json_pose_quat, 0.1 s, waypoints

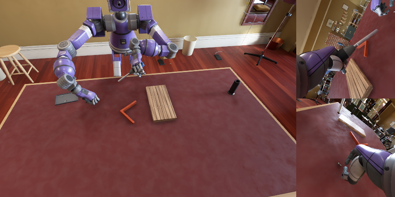R 622 -243 20, 0 -1 -100, 21 98 -1, 2, tips 18 34 106, 19 59 108, 6 43 74, -10 40 66. L 509 102 143, 44 38 -81, -89 32 -33, 0, tips 19 -68 115, 21 -75 125, 5 -42 121, -13 -61 121. Base. Camera 1339 11 789, -67 12 -73, 15 99 2
{"right": {"position": [0.622, -0.243, 0.020], "rotation": [0.003, 0.108, 0.994, -0.006], "gripper": 0.002, "thumb": [0.018, 0.034, 0.106], "index": [0.019, 0.059, 0.108], "middle": [0.006, 0.043, 0.074], "ring": [-0.010, 0.040, 0.066]}, "left": {"position": [0.509, 0.102, 0.143], "rotation": [0.304, -0.583, 0.753, 0.016], "gripper": 0.000, "thumb": [0.019, -0.068, 0.115], "index": [0.021, -0.075, 0.125], "middle": [0.005, -0.042, 0.121], "ring": [-0.013, -0.061, 0.121]}, "base": [0.000, 0.000, 0.000]}

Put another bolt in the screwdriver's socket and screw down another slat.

{"right": {"position": [0.613, -0.232, 0.001], "rotation": [0.003, 0.098, 0.995, -0.005], "thumb": [0.018, 0.035, 0.106], "middle": [0.006, 0.043, 0.075], "ring": [-0.010, 0.041, 0.066]}, "left": {"position": [0.509, 0.102, 0.144], "rotation": [0.304, -0.581, 0.755, 0.013], "thumb": [0.022, -0.094, 0.094], "index": [0.021, -0.065, 0.124], "middle": [0.005, -0.036, 0.117]}}
